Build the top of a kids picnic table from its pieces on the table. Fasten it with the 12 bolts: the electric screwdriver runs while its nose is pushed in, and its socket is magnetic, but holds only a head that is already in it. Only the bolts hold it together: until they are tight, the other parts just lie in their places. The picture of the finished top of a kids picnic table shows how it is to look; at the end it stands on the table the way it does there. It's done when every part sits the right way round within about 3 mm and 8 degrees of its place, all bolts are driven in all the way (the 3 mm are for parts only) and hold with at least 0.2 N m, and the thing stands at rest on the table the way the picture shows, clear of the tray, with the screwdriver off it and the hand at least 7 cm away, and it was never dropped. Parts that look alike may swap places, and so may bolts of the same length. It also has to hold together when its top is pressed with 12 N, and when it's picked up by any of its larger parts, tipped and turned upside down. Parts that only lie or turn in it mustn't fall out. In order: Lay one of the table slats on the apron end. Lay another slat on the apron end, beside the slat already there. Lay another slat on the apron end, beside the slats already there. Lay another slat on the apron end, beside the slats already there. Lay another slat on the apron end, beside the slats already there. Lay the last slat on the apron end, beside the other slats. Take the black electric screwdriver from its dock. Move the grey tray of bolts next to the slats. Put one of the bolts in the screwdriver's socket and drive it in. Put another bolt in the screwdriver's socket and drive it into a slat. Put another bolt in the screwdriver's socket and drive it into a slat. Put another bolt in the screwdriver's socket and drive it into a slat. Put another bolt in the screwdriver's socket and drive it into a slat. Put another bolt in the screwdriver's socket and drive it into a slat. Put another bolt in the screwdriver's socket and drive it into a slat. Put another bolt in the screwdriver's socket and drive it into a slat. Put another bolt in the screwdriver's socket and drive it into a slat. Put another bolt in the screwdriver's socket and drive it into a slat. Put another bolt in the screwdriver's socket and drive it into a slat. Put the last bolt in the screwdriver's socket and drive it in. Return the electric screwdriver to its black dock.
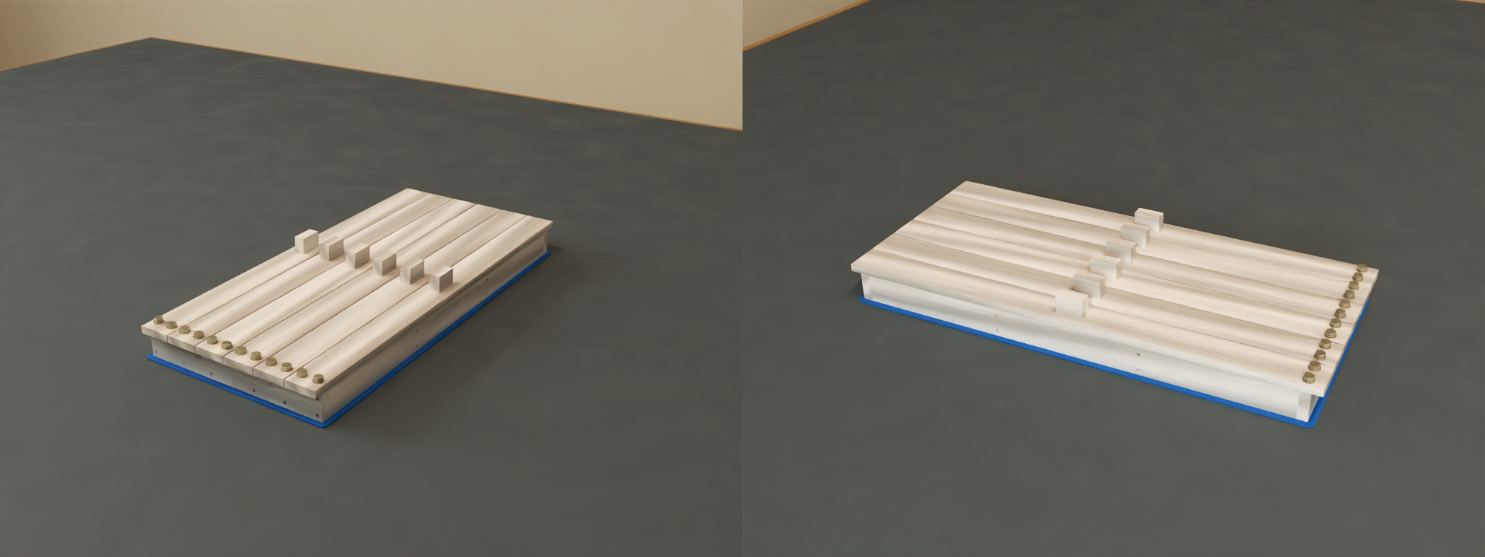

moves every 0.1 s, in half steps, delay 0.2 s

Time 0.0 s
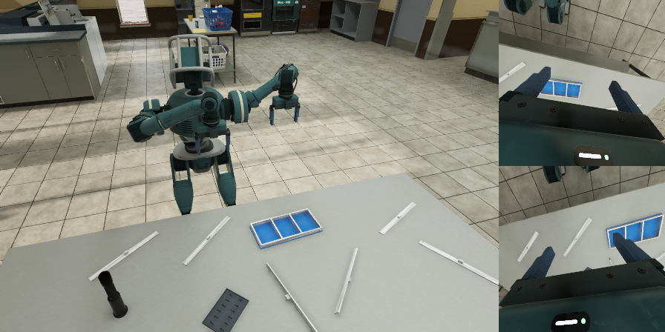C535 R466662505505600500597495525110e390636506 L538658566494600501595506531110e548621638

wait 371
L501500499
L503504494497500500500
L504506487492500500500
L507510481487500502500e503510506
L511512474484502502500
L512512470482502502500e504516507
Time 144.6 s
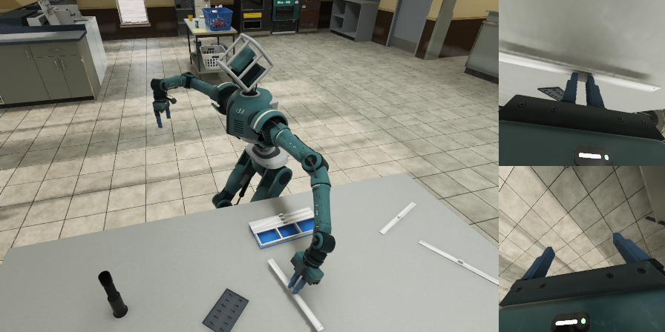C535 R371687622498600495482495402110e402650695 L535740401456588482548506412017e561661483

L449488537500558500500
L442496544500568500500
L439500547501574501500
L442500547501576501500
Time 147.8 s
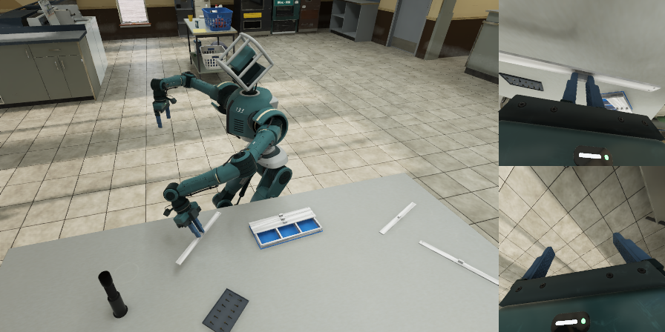C535 R371687622498600495482495402110e402649695 L445734461538588472548507587017e491658479

L433500533500574500500
L433500533500570500500e481486512
L440500528499564501500
L453500524499552501500
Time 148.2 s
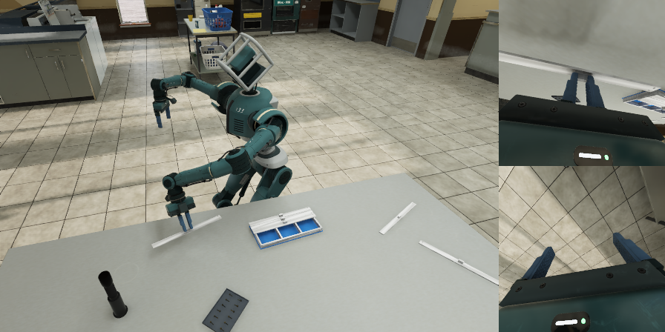C535 R371687622498600495482495402110e402649696 L431734467518588457587506549017e486657482

L468498516500534500500
L480500509500520500500
L490500505
L499500501500502500500
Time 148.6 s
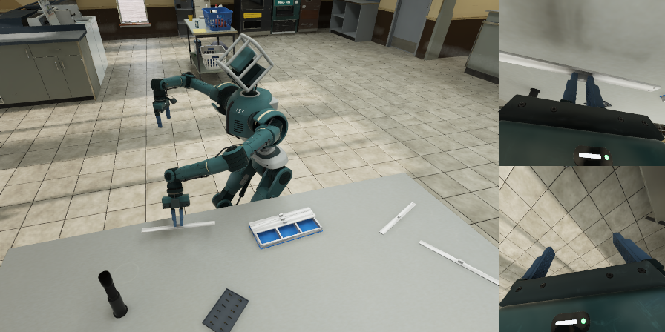C535 R371687622498600495482495402110e402650695 L421734472501588452599507513017e483655483

hold
hold
hold
hold
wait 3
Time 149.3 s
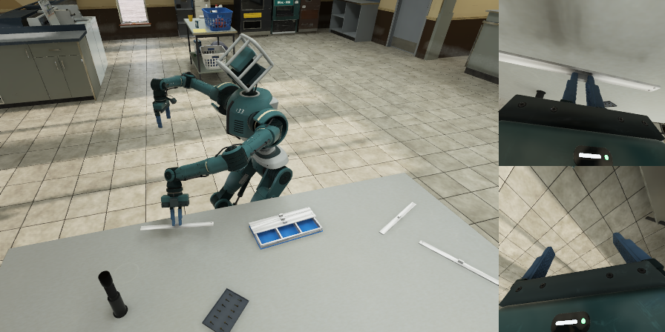C535 R371687622498600495482495402110e402650695 L420734472499588452599507510017e483655483

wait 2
B497501502
B487504506
B472509512
B458514518
B449517523
B444518525
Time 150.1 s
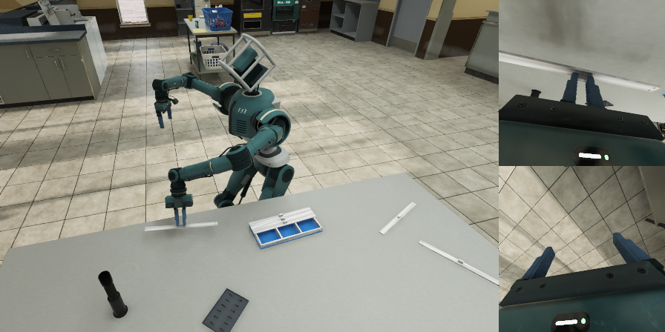C535 R375688621499600495484495401110e406650695 L427734472500588452599506511017e490655484

B444517525
B449516522
B457514519
B470510514
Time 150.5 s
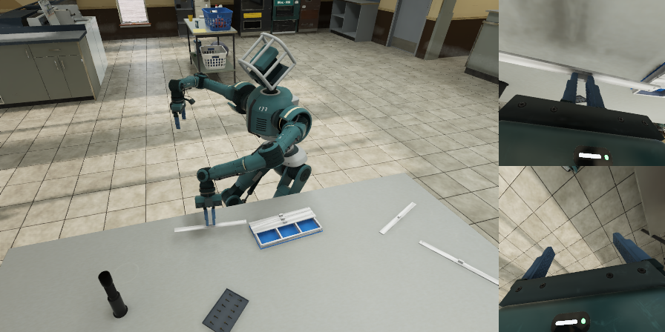C535 R398687618498600495491495401110e423650694 L460734473503588453598507518017e522655490

B484505508
B492503504
B487507506
B474513513
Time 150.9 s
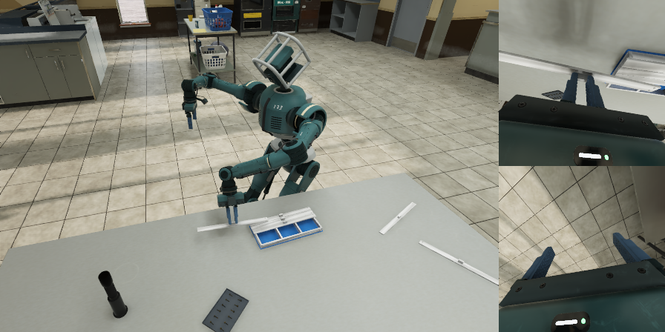C535 R413687617498600495495495400110e433650694 L481734475504588453597507522017e542655494

B460520519
B450524524
B445526525
B446525525
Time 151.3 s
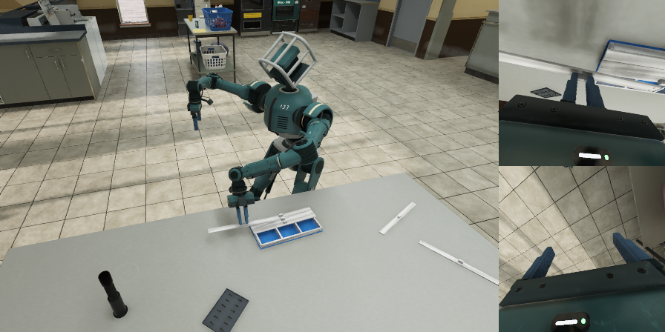C535 R422687615499600495499495400110e441650692 L495734475507588453596506526017e556655496

B452523523
B462518519
B475512512
B489505505
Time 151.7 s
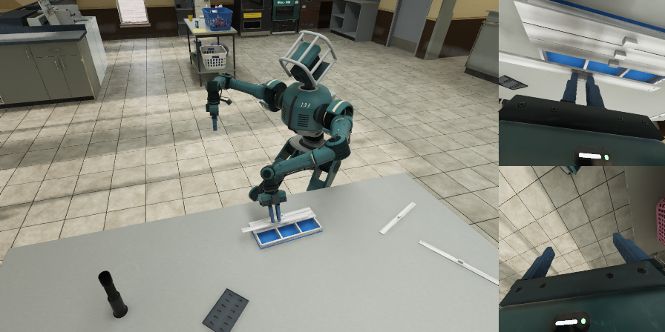C535 R447687612499600495506495400110e460650690 L530734478510588453594507533017e589655504

hold
hold
hold
hold
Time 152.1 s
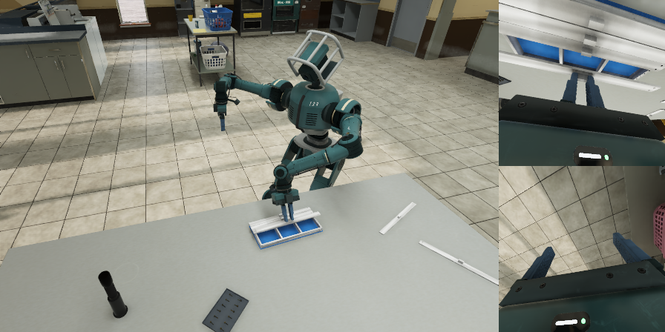C535 R455687612499600495508495400110e466650690 L541734479511588454594507535017e599655506

hold
hold
hold
hold
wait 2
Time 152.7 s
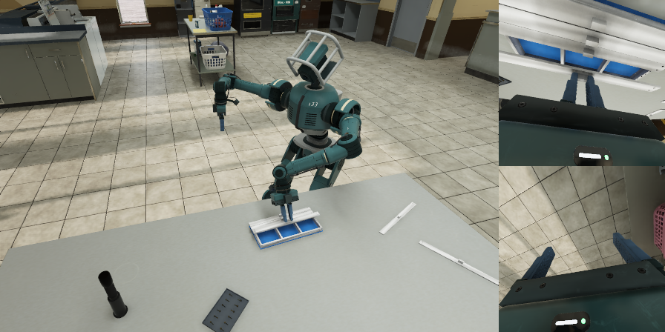C535 R454687612499600495508495400110e465650690 L540734479511588454594507535017e598655506

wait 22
L500502500
L500508500
L500518500
L500528500
L500530500
L500524500
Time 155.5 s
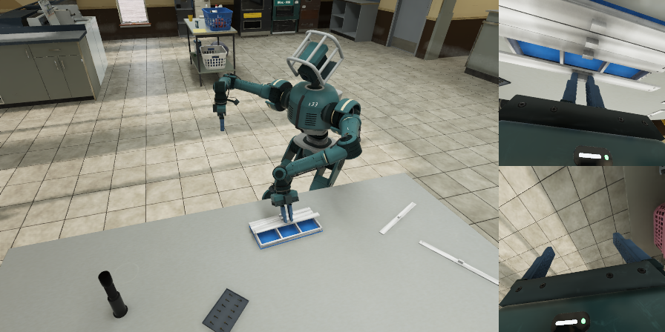C535 R454687612499600495508495400110e466650690 L540736479511588454593507535017e598656506

L500514500
hold
hold
hold
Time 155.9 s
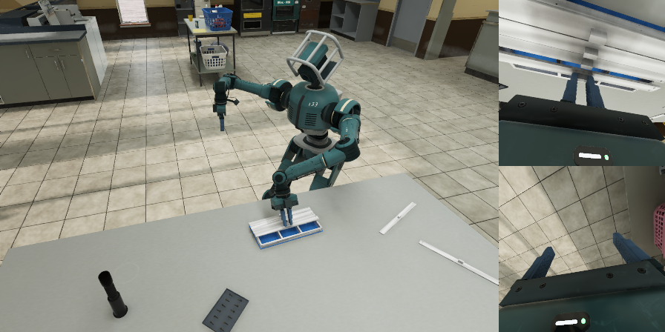C535 R454687612499600495508495400110e466650690 L540741479511588454594507535017e597658507

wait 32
L499502501
L499506501
L500508503
L500508503
L499506504
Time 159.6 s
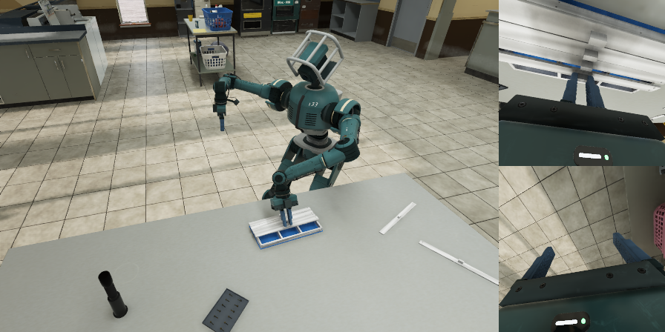C535 R454687612499600495508495400110e466650690 L540742480511588454594507535017e597659507

L499504501
L500502500
L500502500500500500515
L500502500500500500510
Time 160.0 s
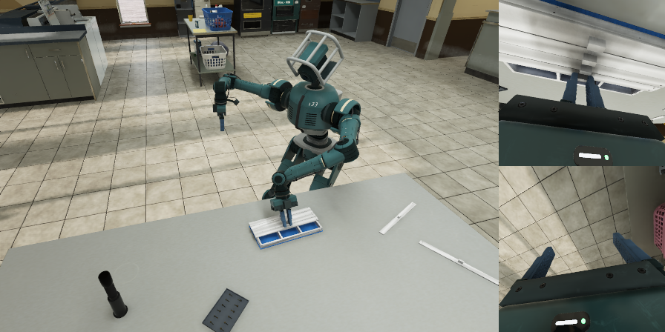C535 R454687612499600495508495400110e466650690 L540743480511588454594506535017e596659507

hold
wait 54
L500498500
L500494500
L500488500
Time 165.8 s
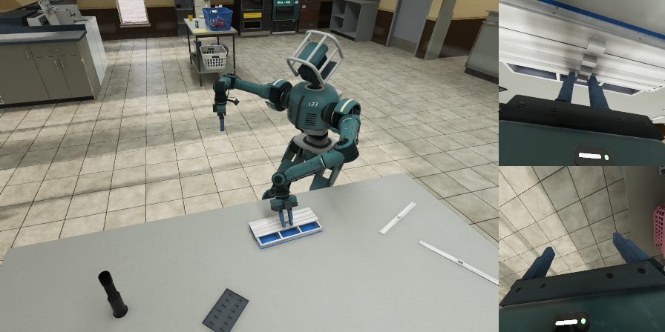C535 R454687612499600495508495400110e466650690 L540743480511588454594506535027e596660507

L500480500
L503474500500498500500
L511470503500494503500
L523470505500484508511
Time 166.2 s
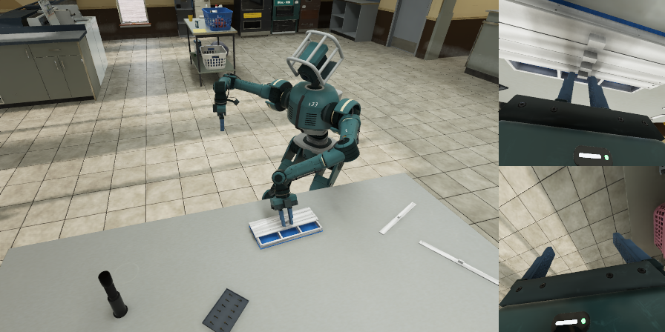C535 R454687612499600495508495400110e466650690 L540741480511588454594507535027e597658507

L545478507498470517500
L565488510499456524500
L584498513499446530500
L594502514499438533500
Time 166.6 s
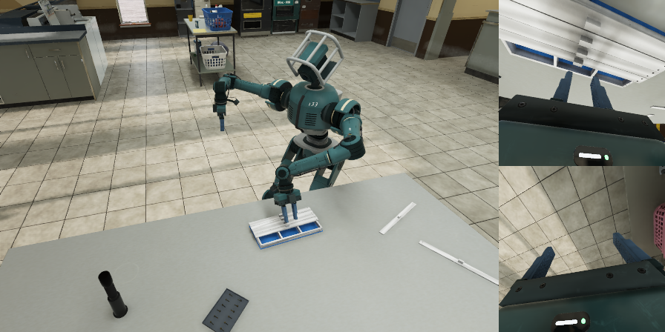C535 R454687612499600495508495400110e466650690 L545735481511588454588513545038e604655505

L598504516499434533500
L599504514499432533500
L599504514499432530500
L597504514501432528500e605506525
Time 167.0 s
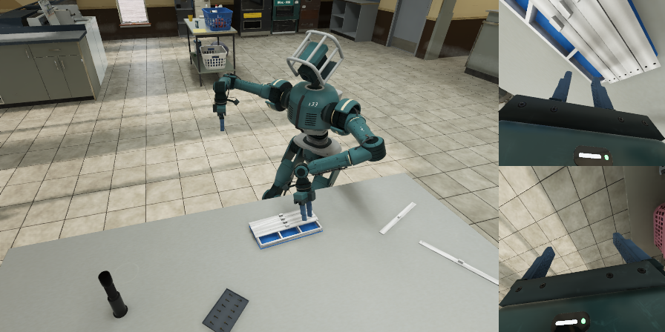C535 R454687612499600495508495400110e466650690 L564735484509590458556530577038e625656504

L597504514502432527500
L598504516502430527500
L598504516502430524500
L598504516502430524500
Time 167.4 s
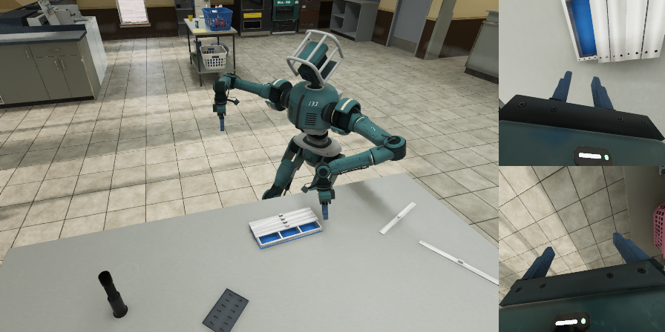C535 R454687612499600495508495400110e466650690 L584735487509592463505537593038e648658509

L597502514503430523500
L598502513505430521500
L598502513505430518500e580516581
L597502514505428518500
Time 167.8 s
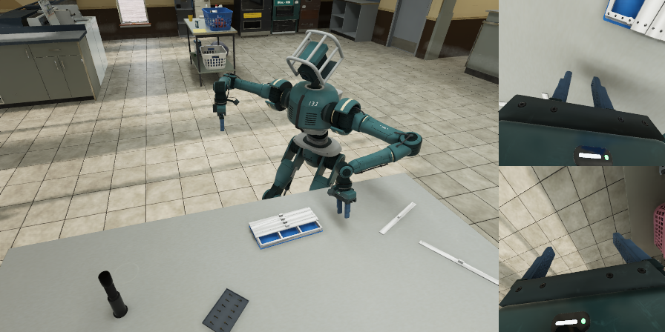C535 R454687612499600495508495400110e466650690 L605736491509595469452532582038e670660522

L598502516506428517500e562520589
L598502516505428515500
L597506517506428514500
L597504517507428513500e535514583
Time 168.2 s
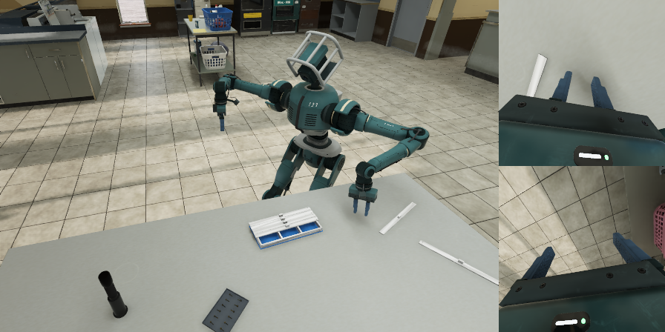C535 R454687612499600495508495400110e466650690 L625736493510597478413520546038e685663540

L598502516507428510500
L598502516507428510500
L598502513509428508500e516514562
L595502513507430507500
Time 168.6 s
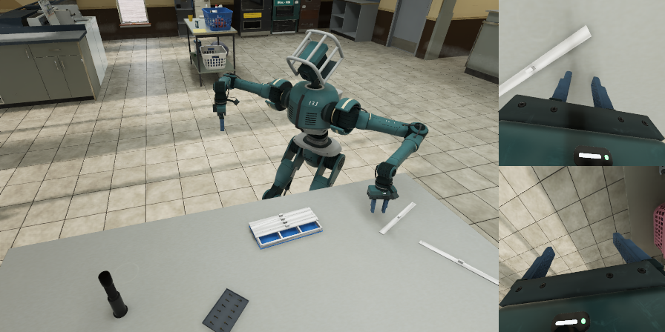C535 R454687612499600495508495400110e466649690 L646737497510599487401509496038e693666558

L585502512509438505500
L571502509507448504500e504506528
L550502506504464501500
L527502504503480500500
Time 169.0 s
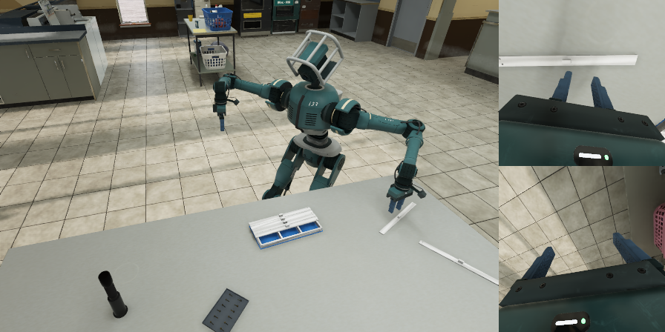C535 R454687612499600495508495400110e466650690 L666737500507600498415505448038e695668569

L511500503501492499500
hold
L500500500500500500500
hold
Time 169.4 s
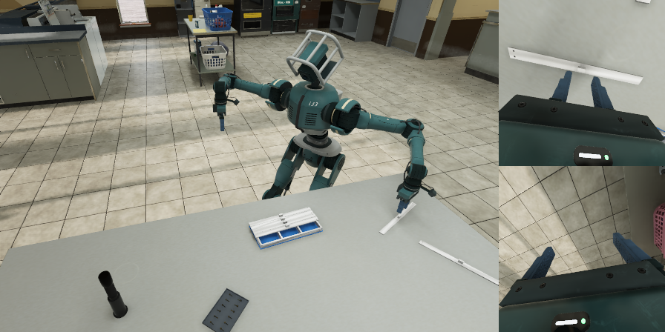C535 R454687612499600495508495400110e466650690 L673738501506600502426506433038e696669572

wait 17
L500500500500500500496
L500504500
L500512500
L501524501
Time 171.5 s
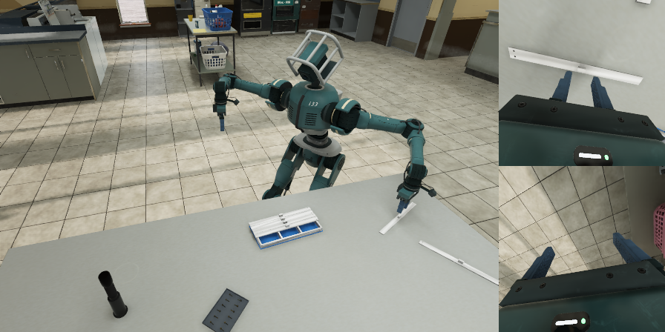C535 R454687612499600495508495400110e466650690 L673738501506600502426506433034e696669572

L503536500
L501542501e498514496
L500538500
L500526500
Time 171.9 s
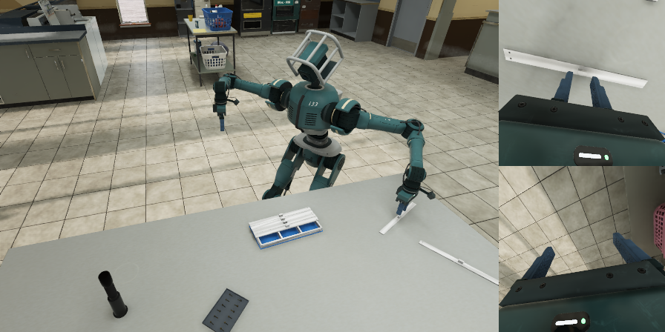C535 R454687612499600495508495400110e466650690 L674743501507600502426506433034e695669571

L500516500
L500508500
hold
L500500500500500500466
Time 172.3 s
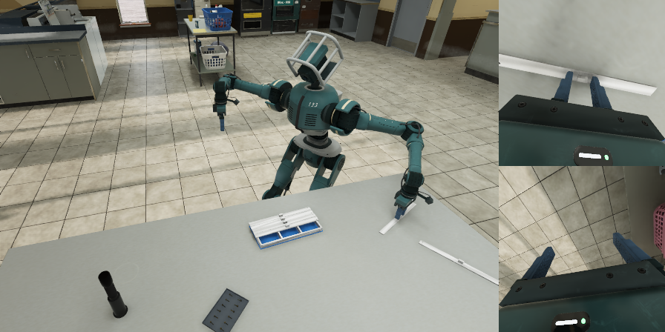C535 R454687612499600495508495400110e466650690 L674749501506600502426506433034e695671570

hold
hold
hold
hold
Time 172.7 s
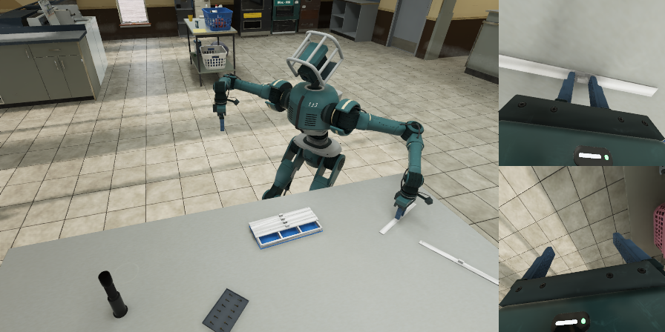C535 R454687612499600495508495400110e466651690 L674749501506600502426506433022e695671570

hold
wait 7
L500496500
L500490500
L500478500
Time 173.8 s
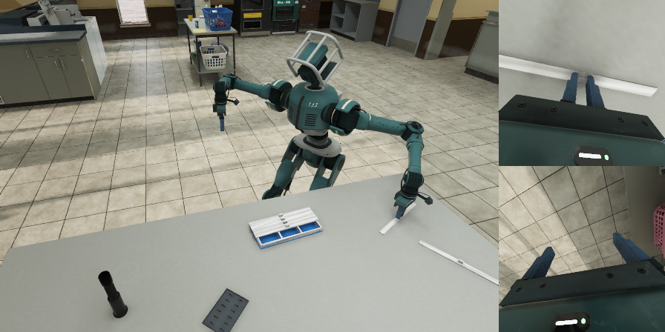C535 R454687612499600495508495400110e466651690 L674749501506600502426506433017e695671570

L500468500
L499460499e502496507
L491458497500502500500
L474462495
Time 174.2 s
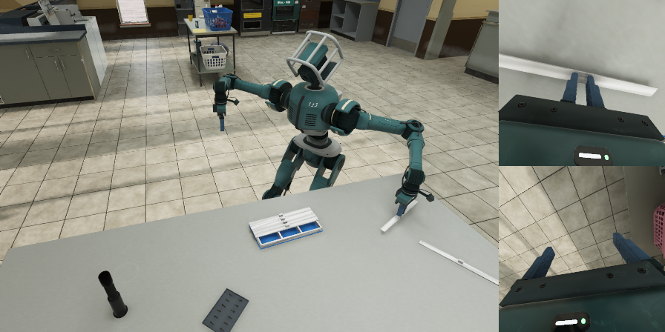C535 R454687612499600495508495400110e466651690 L674744501507600502426506433017e695670570

L455472493500504500500
L432484485500506500500
L415492480500506500500e489502445
L403496480500506500500
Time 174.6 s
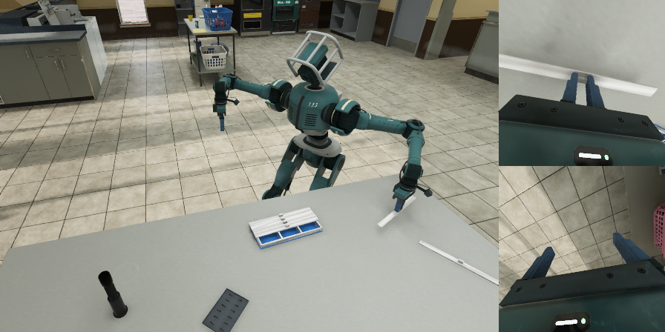C535 R454687612499600495508495400110e466651690 L667737499507600501424506435017e695668569

L402498481500508500500
L402498481501508501500
L400500480501508501500e468494423
L400500480500508500500
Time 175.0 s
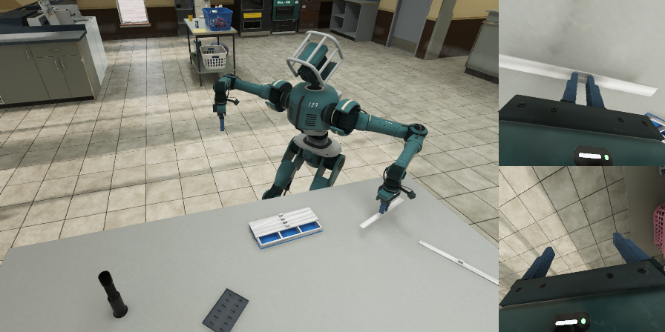C535 R454687612499600495508495400110e465651690 L647736495507600501421506439017e692668556

L402500479499508501500
L402500481499506501500
L401498483500506500500
L400498480500508500500
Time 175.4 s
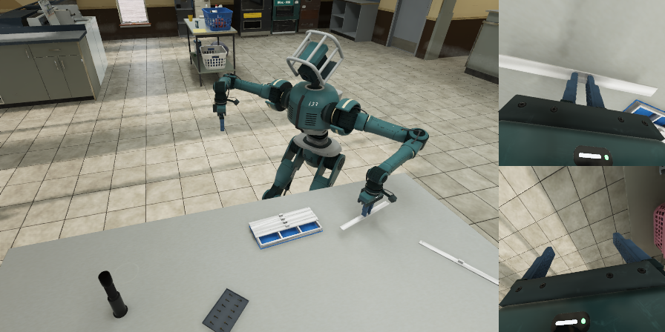C535 R454687612499600495508495400110e466650690 L625736491507600501418506444017e684665539

L400498480501508501500
L400498480500508503500
L400498480499508501500
L402500479499508501500e412478444
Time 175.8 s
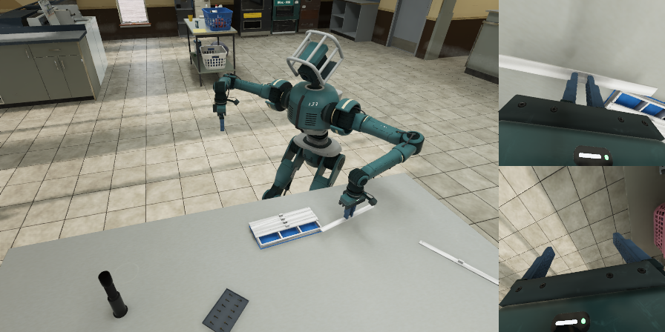C535 R454687612499600495508495400110e466650690 L604736487507600501415506448017e670660523

L402500479500506500500
L400500480500506500500
L402502481499508501500e406492466
Re500508497 L402498481499508501500
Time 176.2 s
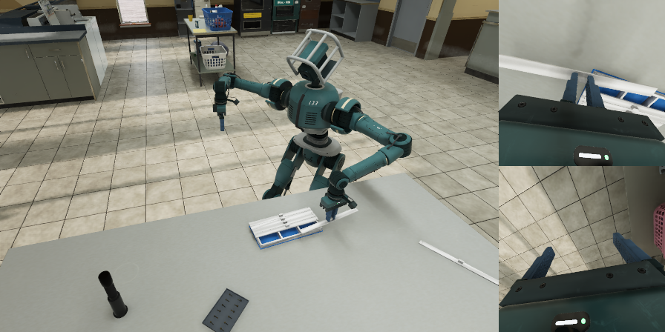C535 R454687612499600495508495400110e466649690 L583736482507600500412507453017e652656510

L402496481499508501500e403496480
L402496481500508500500
L402494481499506501500
L412498485500506500500
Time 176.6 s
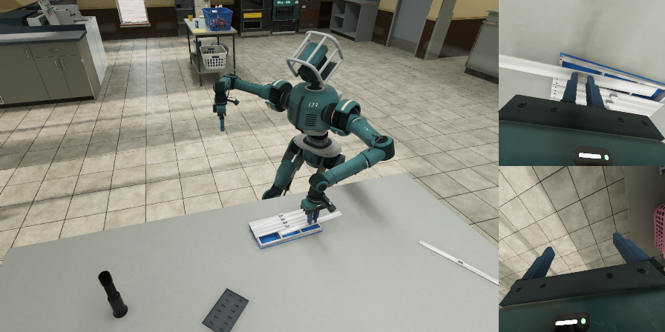C535 R454687611499600495508495400110e466650690 L562735478507600500409506458017e631655504

L422500487500506500500
L442500489499504501500
L463500492499502501500
L483500495
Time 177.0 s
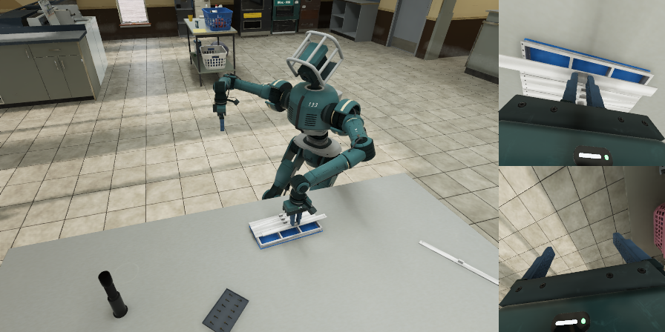C535 R454687612499600495508495400110e466650690 L544735475507600500408506462017e612656504

hold
hold
hold
hold
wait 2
